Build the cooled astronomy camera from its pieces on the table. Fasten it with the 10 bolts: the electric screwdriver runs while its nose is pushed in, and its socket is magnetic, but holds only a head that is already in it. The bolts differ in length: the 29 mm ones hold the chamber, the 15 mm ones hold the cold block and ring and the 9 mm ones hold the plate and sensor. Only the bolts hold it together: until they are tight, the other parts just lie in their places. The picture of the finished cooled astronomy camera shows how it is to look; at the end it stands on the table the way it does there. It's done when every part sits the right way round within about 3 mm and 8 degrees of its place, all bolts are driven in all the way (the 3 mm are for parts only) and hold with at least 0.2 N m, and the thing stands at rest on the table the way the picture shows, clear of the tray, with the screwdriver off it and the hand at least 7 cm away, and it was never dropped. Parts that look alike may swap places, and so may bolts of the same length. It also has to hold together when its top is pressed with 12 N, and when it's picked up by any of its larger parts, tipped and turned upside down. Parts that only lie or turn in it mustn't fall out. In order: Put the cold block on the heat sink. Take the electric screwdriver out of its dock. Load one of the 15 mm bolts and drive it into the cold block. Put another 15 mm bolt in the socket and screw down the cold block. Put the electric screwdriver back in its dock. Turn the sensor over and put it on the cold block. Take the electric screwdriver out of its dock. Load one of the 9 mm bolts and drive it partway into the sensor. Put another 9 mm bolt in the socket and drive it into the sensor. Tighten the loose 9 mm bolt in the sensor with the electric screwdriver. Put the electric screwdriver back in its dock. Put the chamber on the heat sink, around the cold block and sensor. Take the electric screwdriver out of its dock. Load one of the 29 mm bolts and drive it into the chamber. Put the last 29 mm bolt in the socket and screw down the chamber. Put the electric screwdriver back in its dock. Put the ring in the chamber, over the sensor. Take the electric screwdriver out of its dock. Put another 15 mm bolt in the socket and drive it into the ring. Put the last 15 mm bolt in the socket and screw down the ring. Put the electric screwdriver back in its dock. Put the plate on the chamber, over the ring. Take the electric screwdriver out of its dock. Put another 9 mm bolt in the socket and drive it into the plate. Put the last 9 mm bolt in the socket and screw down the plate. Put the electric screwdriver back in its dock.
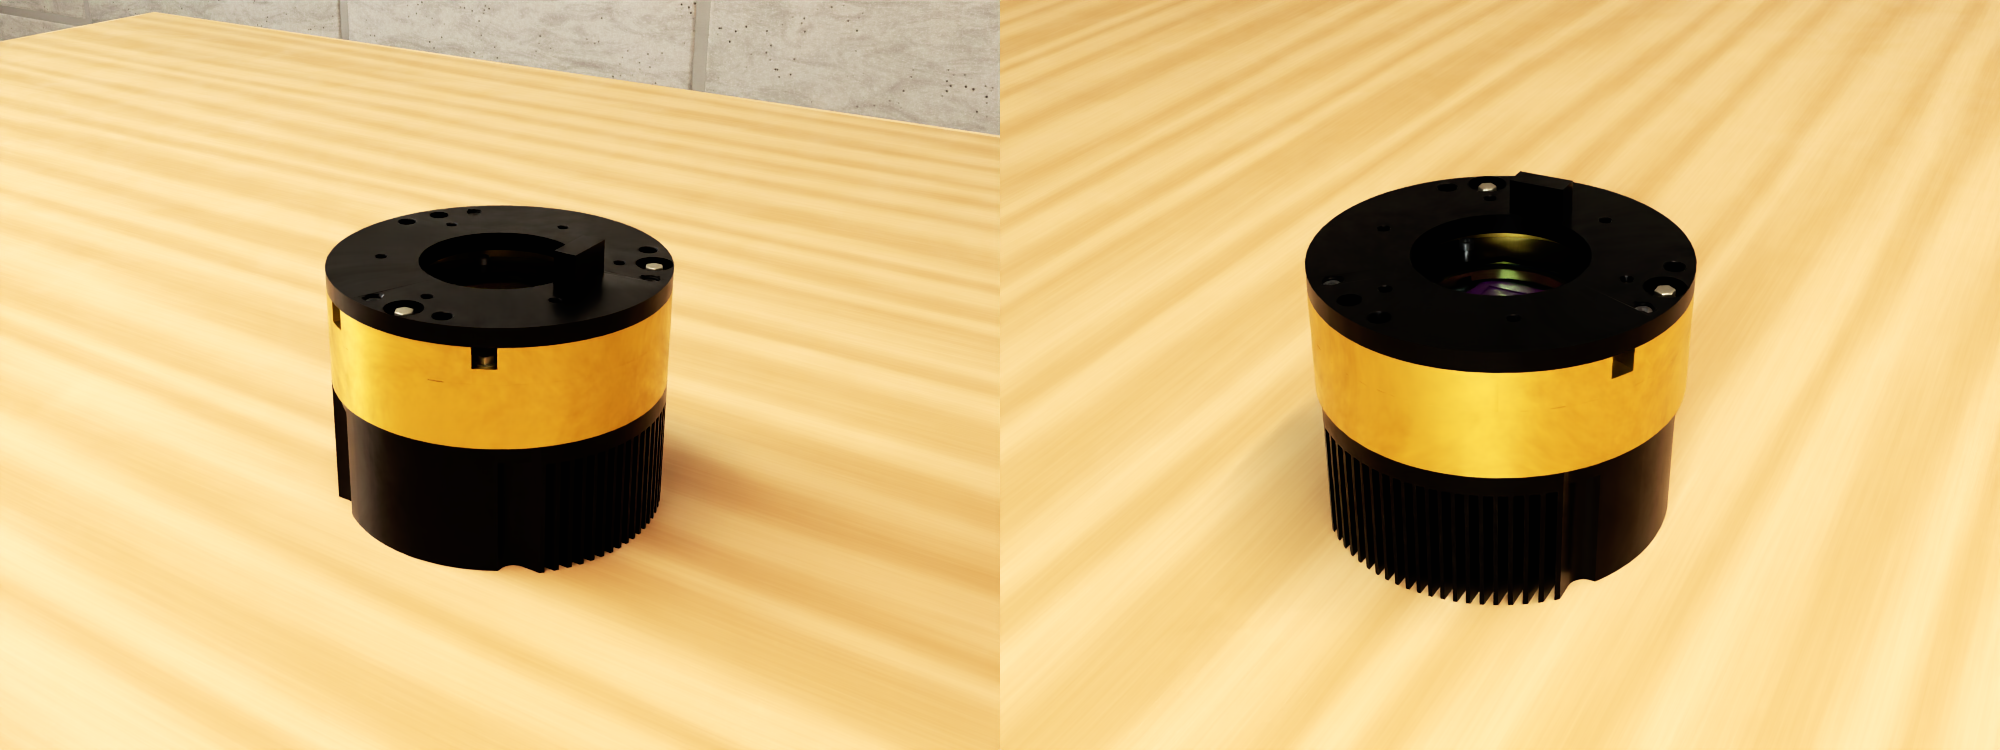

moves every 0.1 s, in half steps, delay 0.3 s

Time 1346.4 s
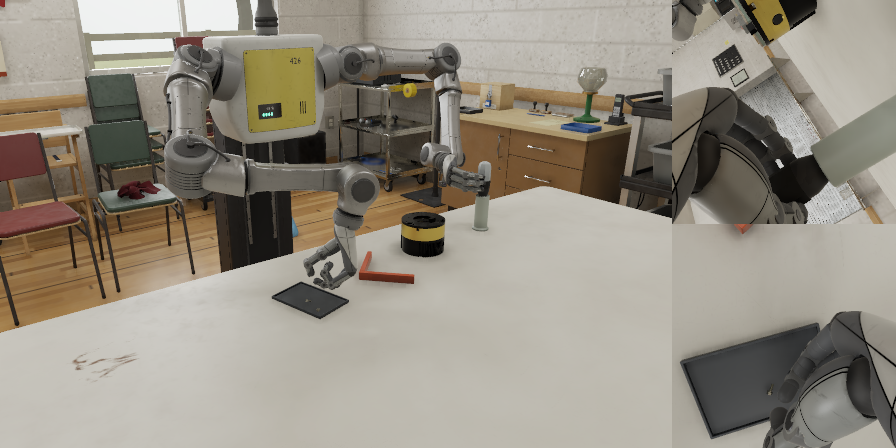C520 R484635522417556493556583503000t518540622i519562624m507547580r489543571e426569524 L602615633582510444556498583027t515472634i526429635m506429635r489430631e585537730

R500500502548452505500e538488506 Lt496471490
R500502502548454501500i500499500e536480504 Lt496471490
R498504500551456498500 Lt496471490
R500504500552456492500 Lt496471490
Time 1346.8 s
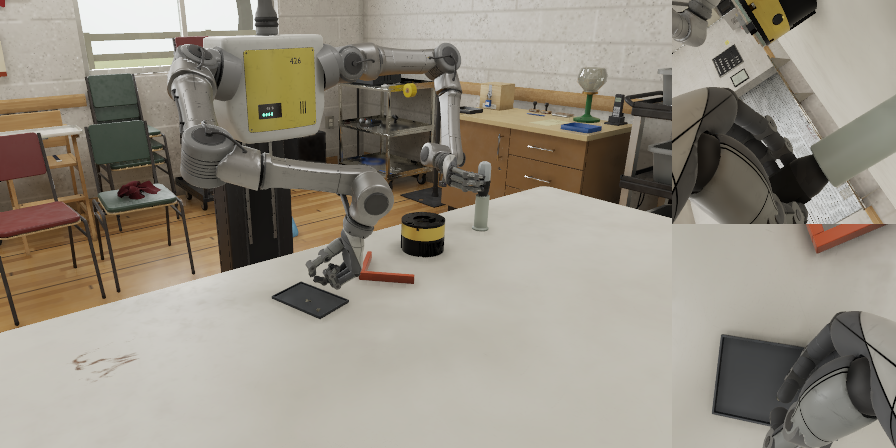C520 R484634522417553482542580543000t518540622i519562624m507547580r489543571e432566524 L602615633582510444556498583027t515472634i526429635m506429635r489430631e585537730

R498508500553458486500e519494505 Lt496471490
R496508499551460482500 Lt496471490
R496510499550462475500 Lt496471490
R496512499551464471500 Lt496471490
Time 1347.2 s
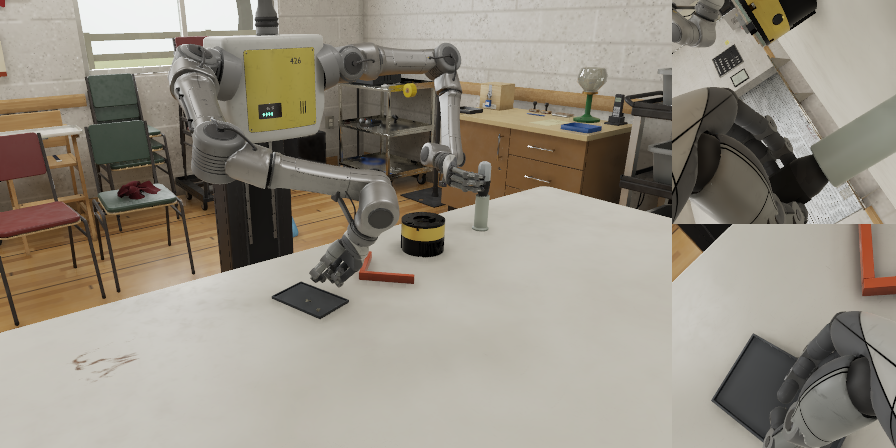C520 R485637522428566478521550584000t518540622i519562624m507547580r489543571e438563525 L602615633582510444556498583027t515472634i526429635m506429635r489430631e585537730

R494514497545468471500 Lt496471490r501503500
R494514497537472471500e497510504 Lt496471489
R494512499526480478500 Lt496471489r500504499
R496508499519488485500 Lt496471490r500505499
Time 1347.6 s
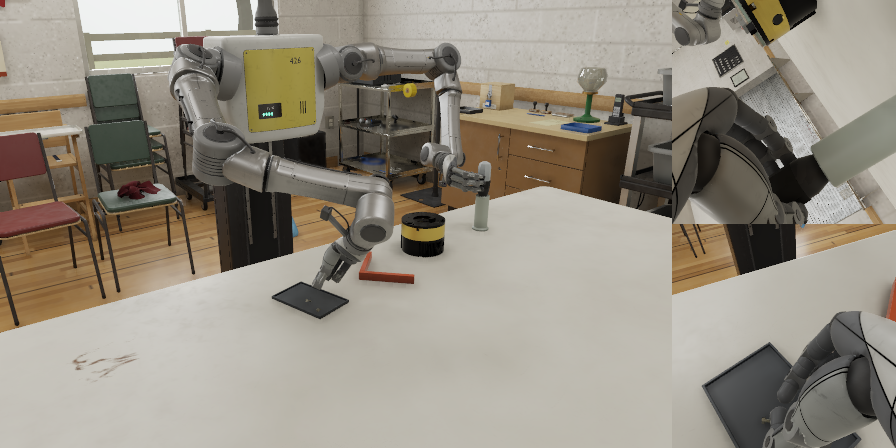C520 R486640522448585489503514599000t518540622i519562624m507547580r489543571e437566526 L602615633582510444556498583027t515472634i526429635m506429635r489430632e585537730

Lt496471490
R498498502502498498500 Lt496471490
R498498502 Lt496471490
Lt496471490r500505499
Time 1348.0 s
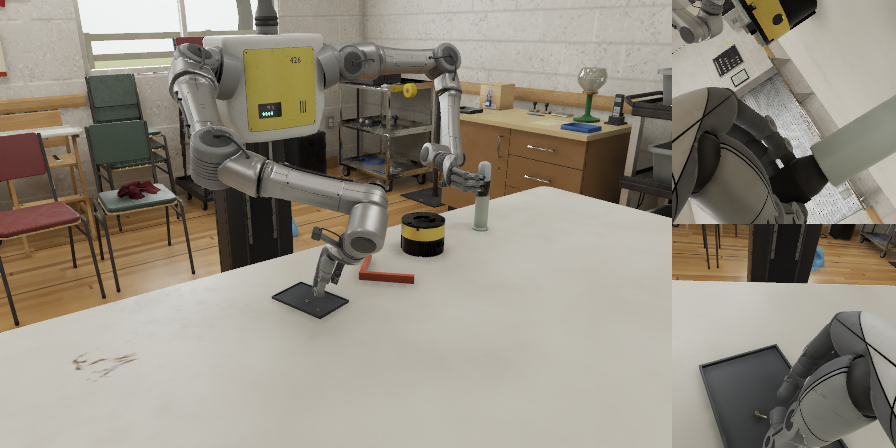C520 R486642522459591498493500600000t518540622i519562624m507547580r489543571e436567526 L602615633582510444556498583027t515472634i526429635m506429635r489430632e585537730

Lt496471490
Lt496471490
Lt496471490
Lt496471490
Lt496471490
Lt496471490
Lt496471490
Lt496471490
Lt496471490
Lt496471490
Lt496471490
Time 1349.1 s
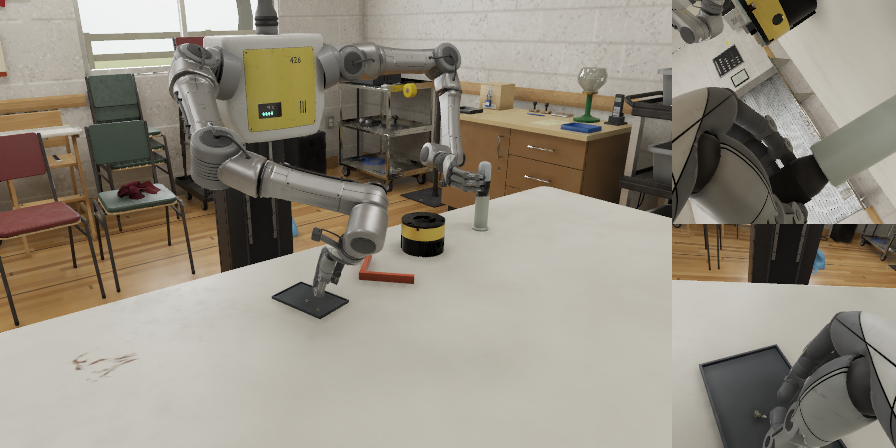C520 R486642522459591497493500600000t518540622i519562624m507547580r489543571e436567526 L602615633582510444556498583027t515472634i526429635m506429635r489430632e585537730

Lt496471490r500506498
Lt496471490
Lt496471490
Lt496471490r500505499
Lt496471490
Lt495471490
R496500501500498500500t500499500i500500499 Lt495471490
R490504500500494500500e502496498 Lt495471490
R486510500500490500500 Lt495471490
R482514499500486500500i500500501e504492499 Lt495471490
R484516500500488500500i500500501 Lt495471490r500506498
R490514498498492500500 Lt495471490
R494512499 Lt495471490
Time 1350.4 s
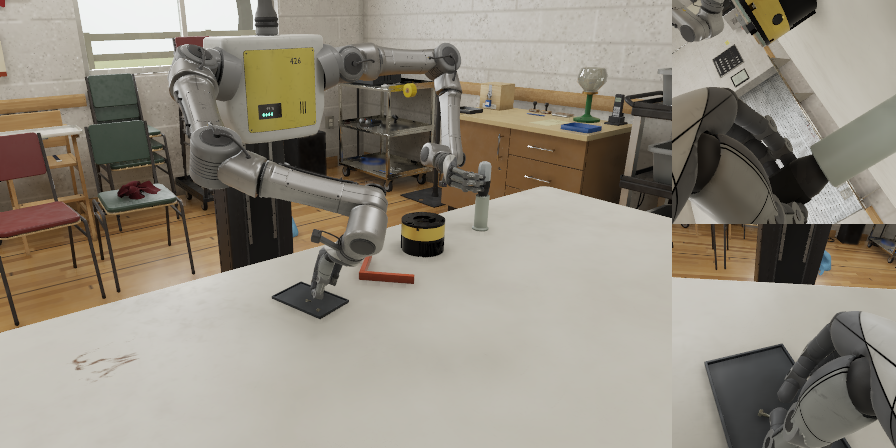C520 R484644522459591495487500599000t518539622i519562623m507547580r489543571e436566525 L602615633582510444556498583027t515472634i526429635m506429635r489430632e585537730

R496508501 Lt495471490r500505499
R498504502 Lt495471490
Lt495471490
Lt495471490r500506498
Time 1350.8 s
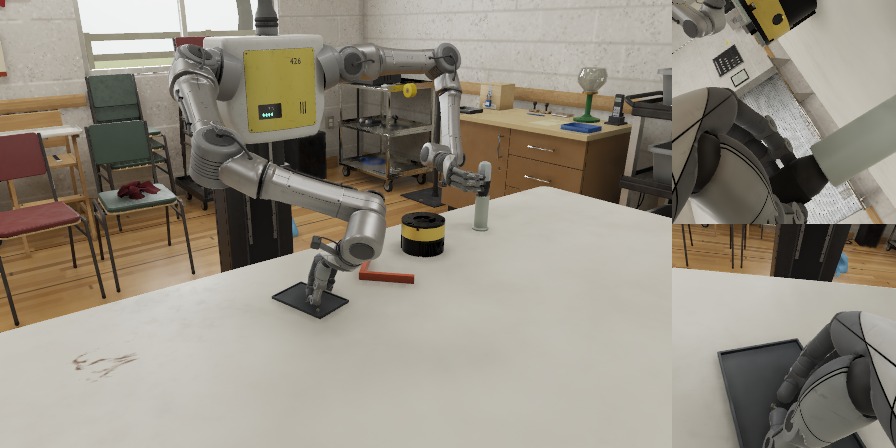C520 R482647521460591492482500598000t518539622i519563624m507547580r489543571e436567526 L602615633582510444556498583027t515472634i526429635m506429635r489430632e585537730

Lt495471490
Lt495471490
Lt495471490
Lt495471490
R498500502 Lt495471490
Lt495471490
R498502502 Lt495471490
Rt500502500i500497500 Lt495471490
Rt501505500i500495500 Lt495471490
R496500499 Lt495471490
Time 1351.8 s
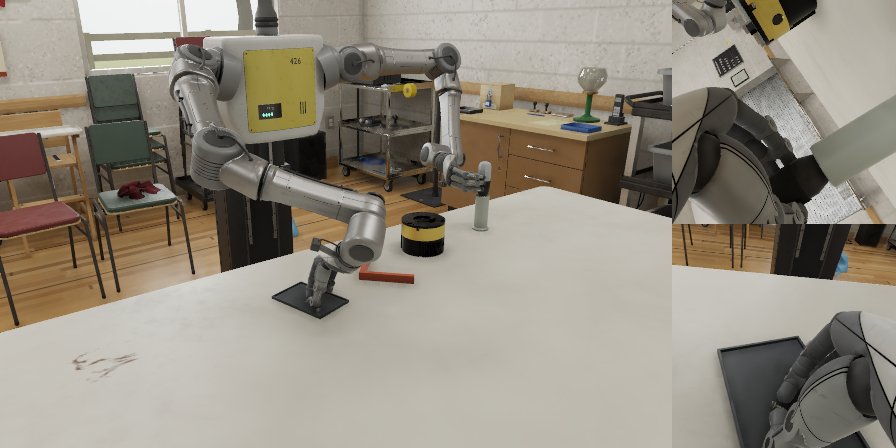C520 R482648521460591492482500598000t518539622i519562624m507547580r489543571e437567526 L602615633582510444556498583027t515472634i526429635m506429635r489430632e585537730

Rt501505500i501495500 Lt495471490
Rt500502499i500498499 Lt495471490
R498500502t501505498i501495498m500500498r500501499 Lt495471490
Rt501508497i501492496m500500496r500500497 Lt495471490
Rt501508497 Lt495471490
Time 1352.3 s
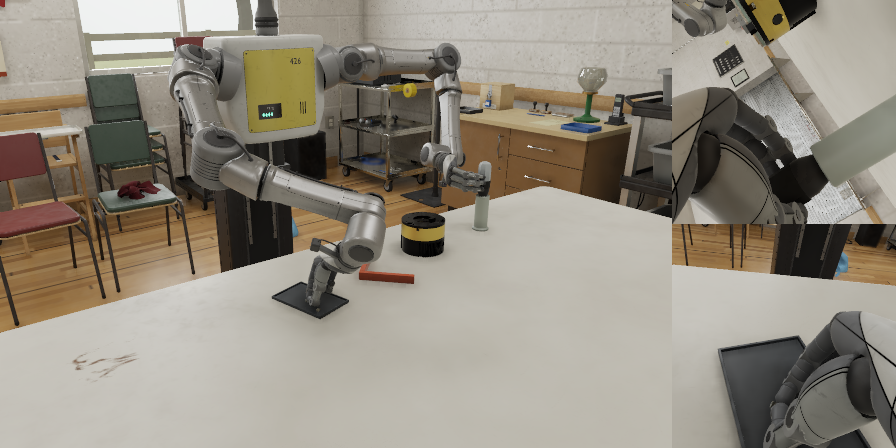C520 R482648521460591492482500598000t518543622i519558624m507547580r489543571e437567526 L602615633582510444556498583027t515472634i526429635m506429635r489430632e585537730

R498500500t501508497m500500497r500500497 Lt495471490
Rt501508497m500500497r500500497 Lt495471490
Rm500500497r500500497 Lt495471490
Rm500500497r500501497 Lt495471490
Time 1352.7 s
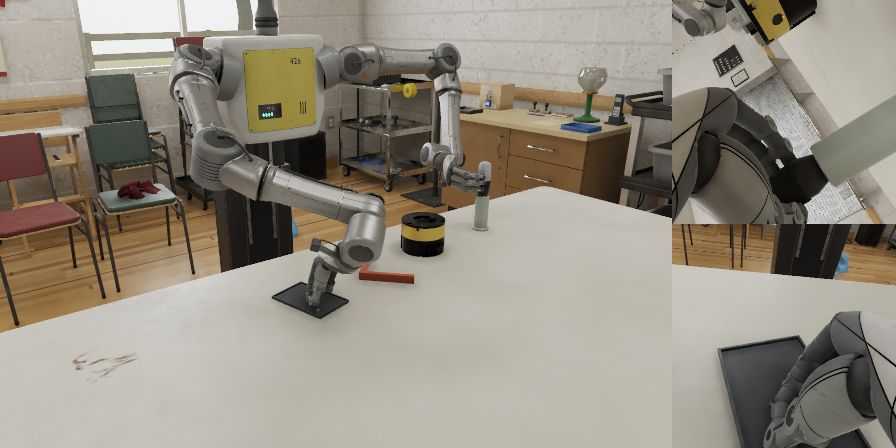C520 R482648521460591492482500598000t519544622i520556623m507547576r489543568e437567526 L602615633582510444556498583027t515472634i526429635m506429635r489430632e585537730

Rm500500497r500501497 Lt495471490
Rt500508497m500500497r500501497e490552523 Lt495471490
Rt500508497m500500497r500501497 Lt495471490
Rt500508497m500500497 Lt495471490
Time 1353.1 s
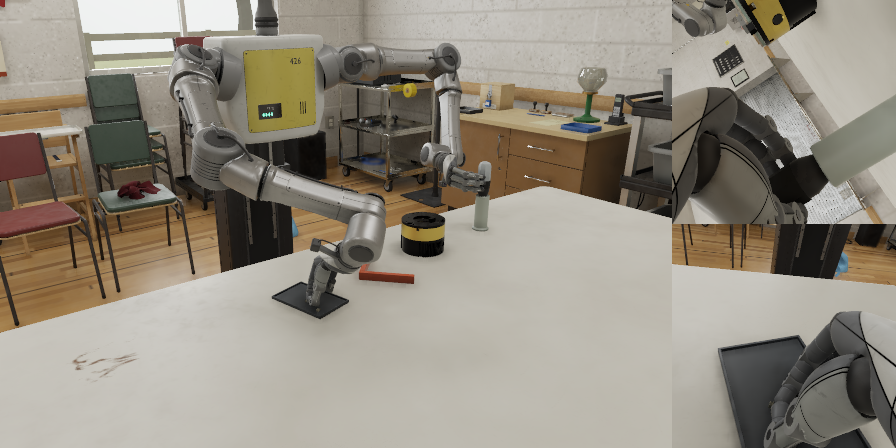C520 R482648521460591492482500598000t519545622i520556623m507547573r489544565e437567526 L602615633582510444556498583027t515472634i526429635m506429635r489430632e585537730

Rt500508497m500501498r500501498 Lt495471490
R498500502t500508497m500501498r500501499 Lt495471490
R498496502t500508497m500501499r500501499e507492497 Lt495471490
R498488502t500508497m500501499 Lt495471490
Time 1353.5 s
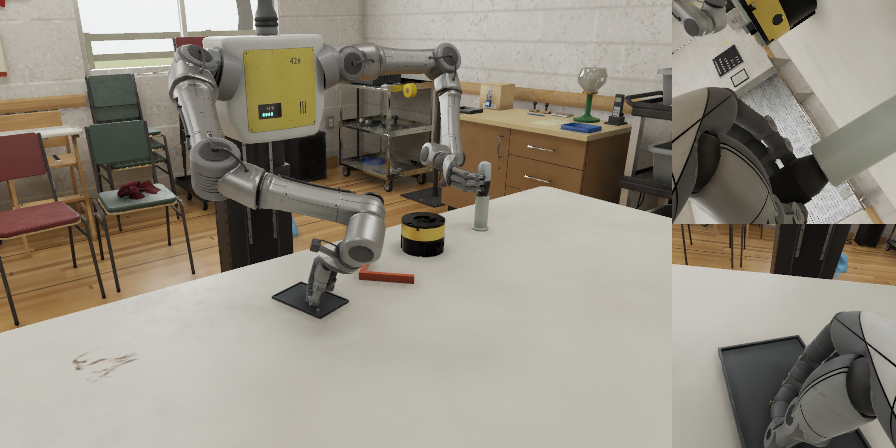C520 R482648521460591493482500598000t519545622i520556623m507547569r489545561e435574529 L602615633582510444556498583027t515472634i526429635m506429635r489430632e585537730

R496480501t500508496e502478490 Lt495471490
R496476501t500507496 Lt495471490
R498476502t500507496e504474488 Lt495471490
R500484502t500508496 Lt495471490
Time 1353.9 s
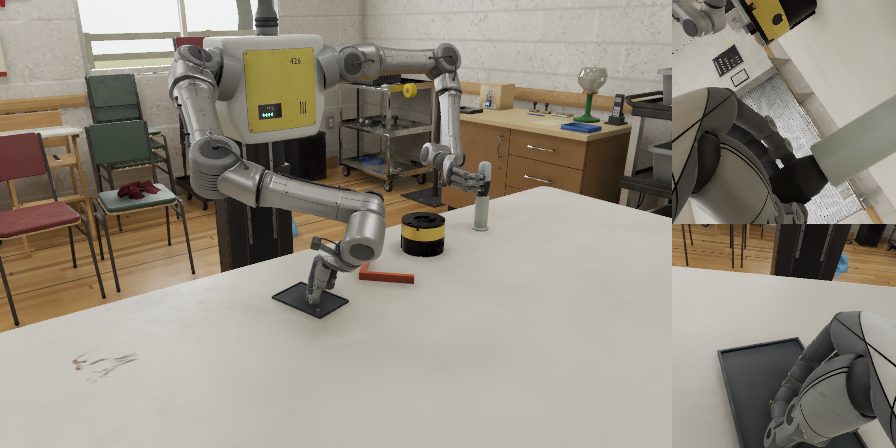C520 R482647521460591492482500598000t519545623i520556624m507549568r489546560e435572528 L602615633582510444556498583027t515472634i526429635m506429635r489430632e585537730

R500490500t500508497 Lt495471490
Rt500508497 Lt495471490
Rt500508497 Lt495471490
Rt500508496 Lt495471490i497517494
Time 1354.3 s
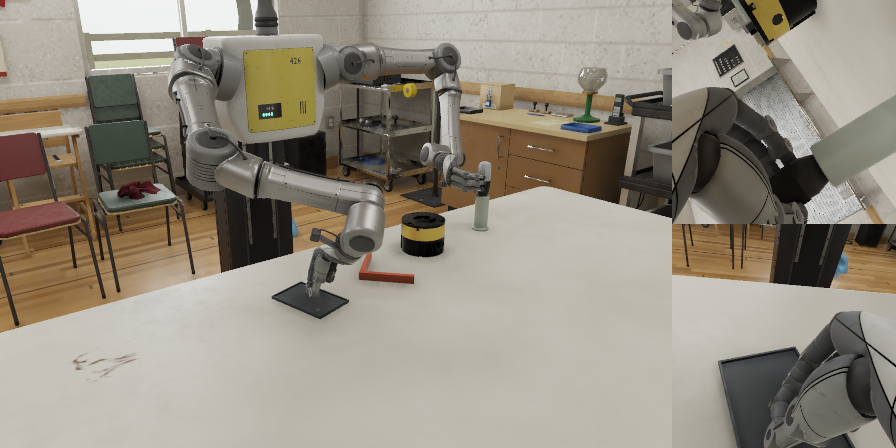C520 R482643521460591492482501598000t519545622i520556623m507549567r489546560e434567525 L602615633582510444556498583027t515472634i526429635m506429635r489430632e585537730

Rt500508496 Lt495471490
Rt500508496 Lt495471490
Rt500508496 Lt495471490
Rt500508496 Lt495471490
Rt500508496 Lt495471490
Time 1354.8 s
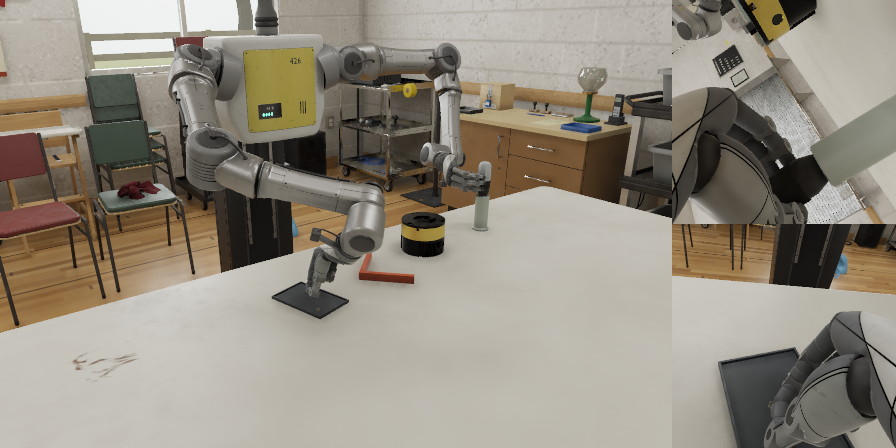C520 R482643521460591492482500598000t519545622i520556623m507549567r489546560e434567525 L602615633582510444556498583027t515472634i524429635m506429635r489431632e585537730

Rt500508496 Lt494471490i499517495
Rt500508496 Lt494471490
Rt500508496 Lt494471490
Rt500508496 Lt494471490m500511495
Rt500508496 Lt494471490
Rt500508496 Lt494471490
Rt500508496 Lt494471490m500510496
Rt500508497 Lt494471490
Rt500508497 Lt494471490
Rt500508496 Lt494471490
Rt500508496 Lt494471490
Rt500508496 Lt494471490
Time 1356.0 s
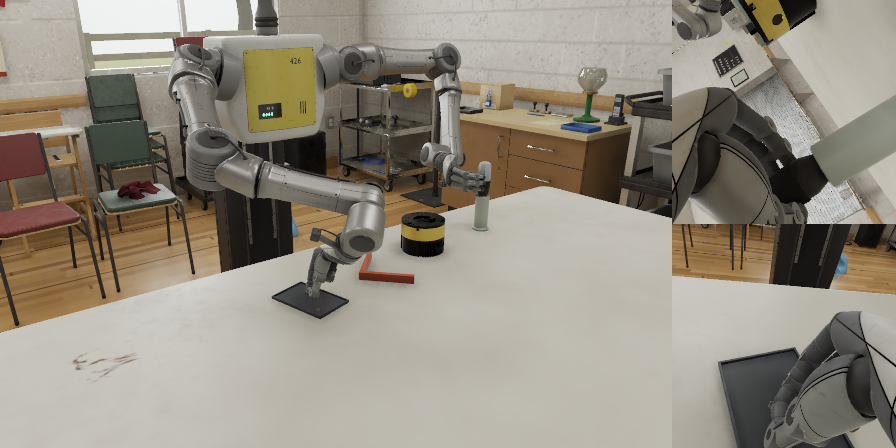C520 R482643521460591492482500598000t519545623i520556624m507549567r489546560e434567525 L602615633582510444556498583027t515472634i525429635m506429635r489431632e585537730

Rt500508496 Lt494471490
R498494502t500508496e507488497 Lt494471490
R498490502500504500500t500508496 Lt494471490
R499488504500508500500t500508496e503482492 Lt494471490
R499492508500512498500t500508496 Lt494471490
R499492508500516498500t500508496 Lt494471490
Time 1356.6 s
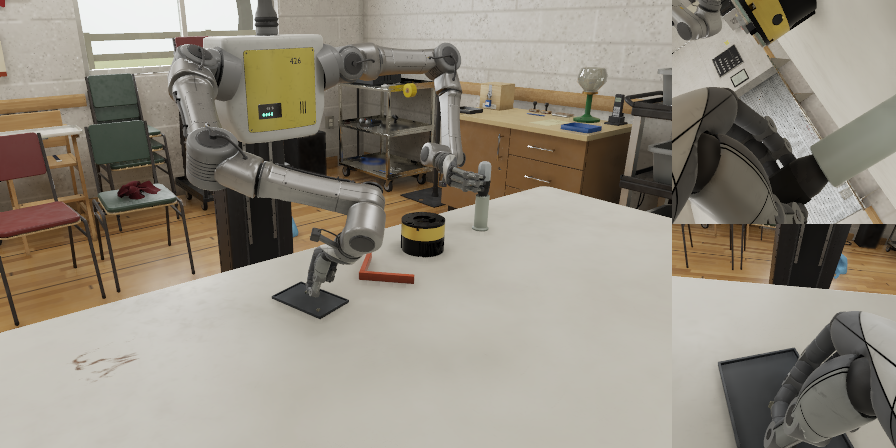C520 R482642521460591492482501598000t519545622i520556623m507549567r489546560e434566525 L602615633582510444556498583027t515472634i525429635m506429635r489431632e585537730

R499494508500522500500t500508496 Lt494471490
R500494512500528500500t500508496 Lt494471490
R502496514500530500500t500508496i501494497 Lt494471490
R502498512500532500500t500508496e482500497 Lt493471490
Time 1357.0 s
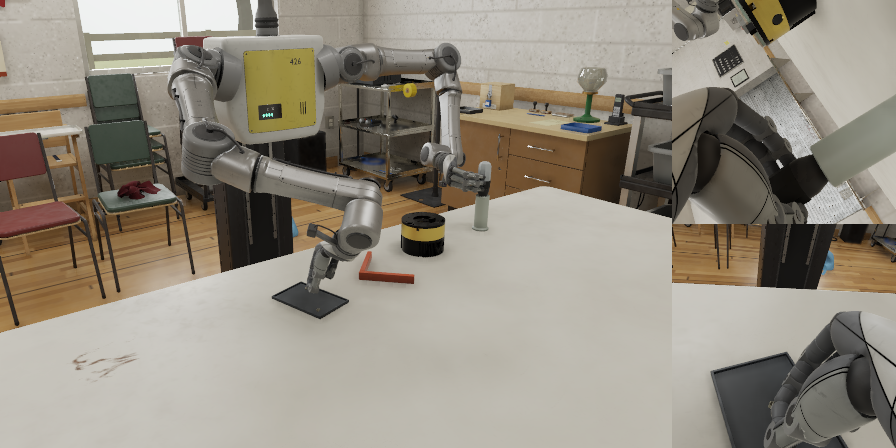C520 R483641523459591496493501600000t519545622i520556623m507549567r489546560e432564523 L602615633582510444556498583027t515472634i525429635m506429635r489431632e585537730

R504500513502534500500t500508496 L498496502t493471490
R504500511502534500500t500508496 L498492502t493471490
R502498510502534500500t500508496 L498480502t493471490
R500494510502534502500t500508496 L496464501t493471490
